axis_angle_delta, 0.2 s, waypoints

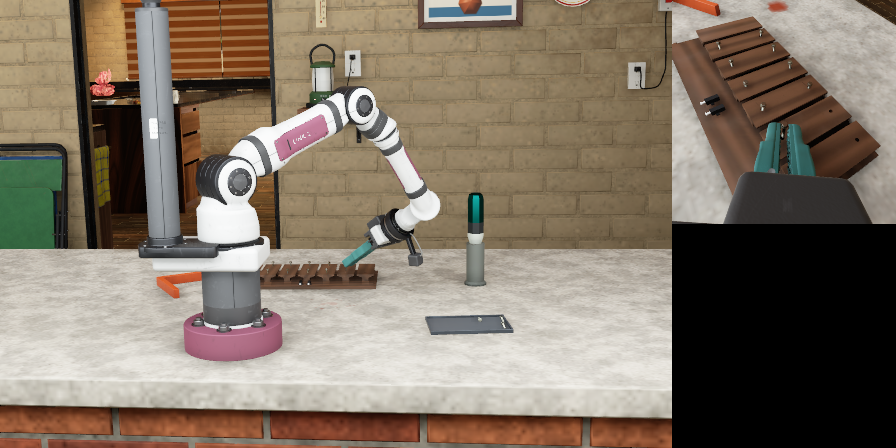R 440 -166 51, 45 68 -58, 83 -56 -1, 6. Camera -1460 -347 487, 98 11 -18, 11 -99 -2

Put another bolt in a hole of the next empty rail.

position: 0.0 -0.1 -0.2; gripper: 0.0
